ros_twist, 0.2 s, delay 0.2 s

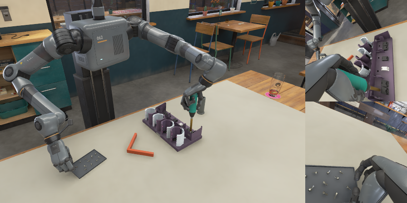R 350 -455 23, 7 25 -97, 88 -48 -6, 5, tips 17 31 108, 25 62 109, 6 44 75, -13 40 67. L 624 69 190, 16 -4 -99, 86 50 12, 28, tips 17 -25 124, 26 -71 125, 6 -68 124, -14 -43 56. Base. Camera 1042 -695 731, -57 64 -51, 75 66 -1

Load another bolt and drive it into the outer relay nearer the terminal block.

right_twist: {linear: {x: 0.005, y: 0.018, z: -0.024}, angular: {x: 0.00, y: 0.00, z: 0.00}}
right_gripper: {position: 0.005}
right_thumb: {thumb_x: 0.000, thumb_y: 0.000, thumb_z: 0.000}
right_index: {index_x: 0.000, index_y: 0.000, index_z: 0.000}
right_middle: {middle_x: 0.000, middle_y: 0.000, middle_z: 0.000}
right_ring: {ring_x: 0.000, ring_y: 0.000, ring_z: 0.000}
left_twist: {linear: {x: 0.002, y: 0.002, z: -0.013}, angular: {x: 0.00, y: 0.00, z: 0.00}}
left_gripper: {position: 0.013}
left_thumb: {thumb_x: 0.000, thumb_y: 0.000, thumb_z: 0.000}
left_index: {index_x: 0.000, index_y: 0.000, index_z: 0.000}
left_middle: {middle_x: 0.000, middle_y: 0.000, middle_z: 0.000}
left_ring: {ring_x: 0.000, ring_y: 0.000, ring_z: 0.000}
cmd_vel: {linear: {x: 0.000, y: 0.000}, angular: {z: 0.00}}
